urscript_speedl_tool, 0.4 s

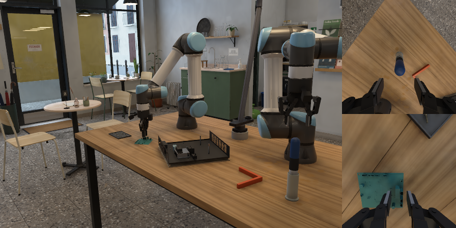R -182 522 1781, 0 100 0, 21 0 98, 31. L 433 268 1006, 0 100 0, -99 0 14, 60. Camera 567, -1 22 97, 100 3 0

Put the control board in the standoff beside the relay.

speedl(in_tool([-0.001, 0.002, 0.029, 0.00, 0.00, 0.00]), a=5) # right
rq_move(163) # right
speedl(in_tool([0.000, 0.000, 0.000, 0.00, 0.00, 0.00]), a=5) # left
rq_move(76) # left
